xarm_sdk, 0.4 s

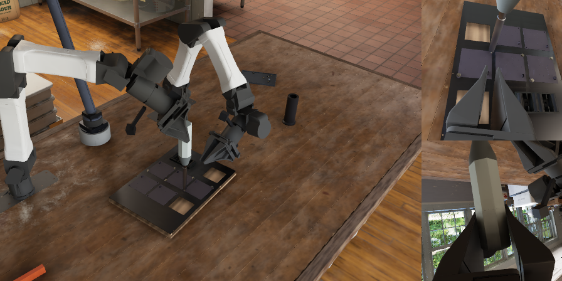R 405 7 211, 59 53 -61, -67 74 -1, 34. L 407 86 85, 0 -86 -50, -100 0 0, 12. Camera 1034 -653 883, -51 62 -60, 75 66 4
right.set_servo_cartesian([405.3, 7.4, 211.0, -179.5, 52.1, -137.6])
right.set_gripper_position(383)
left.set_servo_cartesian([406.6, 85.5, 84.8, 180.0, -59.7, -89.8])
left.set_gripper_position(134)

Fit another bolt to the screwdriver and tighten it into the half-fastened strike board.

right.set_gripper_position(270)
left.set_servo_cartesian([406.6, 85.6, 84.7, 179.8, -59.7, -89.7])
